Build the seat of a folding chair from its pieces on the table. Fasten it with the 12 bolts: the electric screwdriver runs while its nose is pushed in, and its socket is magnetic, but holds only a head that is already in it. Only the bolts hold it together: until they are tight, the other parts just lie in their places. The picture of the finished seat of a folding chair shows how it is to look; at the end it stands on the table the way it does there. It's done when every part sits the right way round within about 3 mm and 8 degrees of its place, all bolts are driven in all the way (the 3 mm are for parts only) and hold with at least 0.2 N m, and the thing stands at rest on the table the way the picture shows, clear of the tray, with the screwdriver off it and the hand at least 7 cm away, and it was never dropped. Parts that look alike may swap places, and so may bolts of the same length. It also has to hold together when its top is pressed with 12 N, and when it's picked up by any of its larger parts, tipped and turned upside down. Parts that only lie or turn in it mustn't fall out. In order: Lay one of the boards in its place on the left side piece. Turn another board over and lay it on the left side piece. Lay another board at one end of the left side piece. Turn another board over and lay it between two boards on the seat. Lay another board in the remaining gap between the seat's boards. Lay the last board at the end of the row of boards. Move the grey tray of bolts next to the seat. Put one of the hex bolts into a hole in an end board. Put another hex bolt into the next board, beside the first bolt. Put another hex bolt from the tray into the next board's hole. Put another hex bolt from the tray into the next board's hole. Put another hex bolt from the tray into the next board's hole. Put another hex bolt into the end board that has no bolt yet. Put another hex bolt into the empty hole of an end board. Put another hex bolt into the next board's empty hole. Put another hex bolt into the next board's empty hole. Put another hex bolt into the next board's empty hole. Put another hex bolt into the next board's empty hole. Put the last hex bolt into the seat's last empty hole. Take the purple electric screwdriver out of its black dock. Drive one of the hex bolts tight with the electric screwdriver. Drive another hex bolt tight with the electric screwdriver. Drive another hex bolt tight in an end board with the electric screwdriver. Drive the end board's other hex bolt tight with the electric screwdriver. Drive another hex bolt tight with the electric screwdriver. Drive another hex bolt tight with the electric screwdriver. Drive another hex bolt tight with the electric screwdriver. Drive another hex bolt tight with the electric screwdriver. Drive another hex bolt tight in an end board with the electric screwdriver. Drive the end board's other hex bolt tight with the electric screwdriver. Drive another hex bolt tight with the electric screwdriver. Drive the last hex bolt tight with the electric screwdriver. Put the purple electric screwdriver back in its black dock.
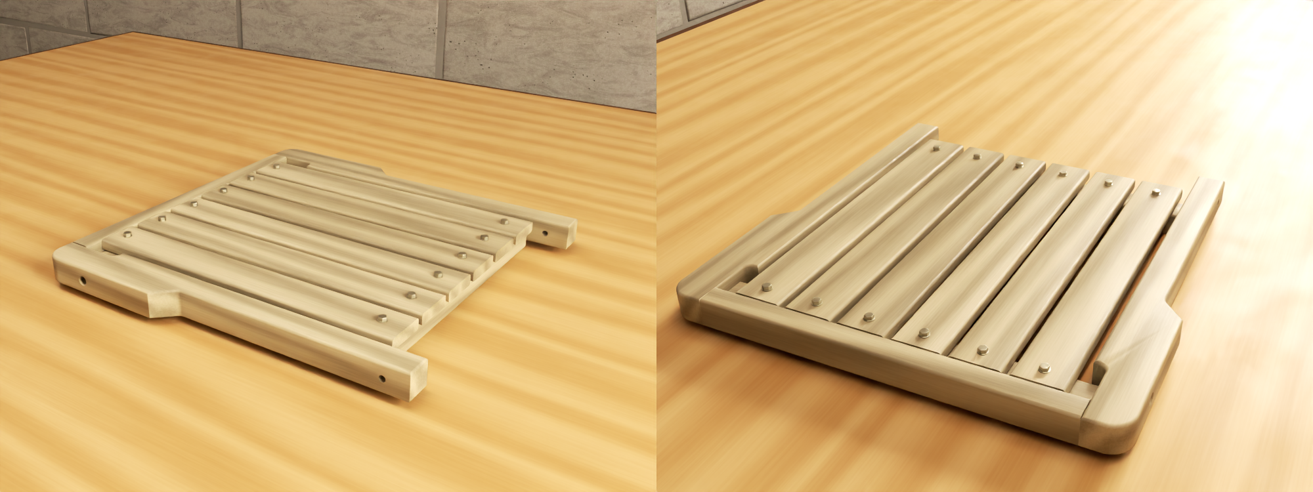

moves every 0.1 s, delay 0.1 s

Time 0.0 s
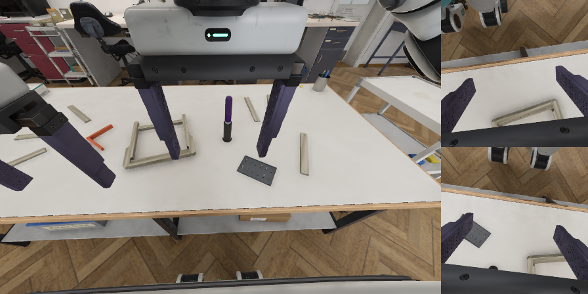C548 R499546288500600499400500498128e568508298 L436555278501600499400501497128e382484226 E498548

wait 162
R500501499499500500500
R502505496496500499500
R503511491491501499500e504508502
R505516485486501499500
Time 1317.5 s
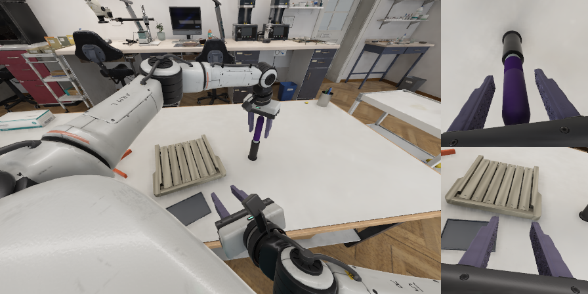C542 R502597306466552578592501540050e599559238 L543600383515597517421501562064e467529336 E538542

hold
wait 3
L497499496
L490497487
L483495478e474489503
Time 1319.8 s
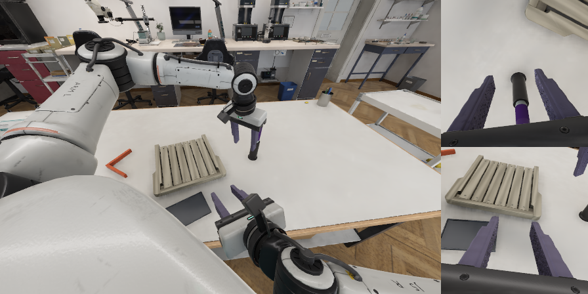C542 R502596306466552578592501540050e599559238 L524595357515597517421501562064e440522336 E538542

hold
hold
hold
hold
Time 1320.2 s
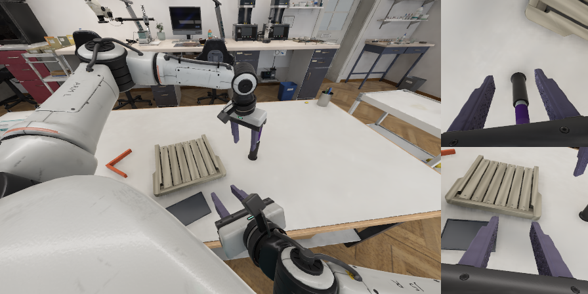C542 R502596306466552578592501540050e599559238 L524595357515597517421501562064e440522336 E538542

done
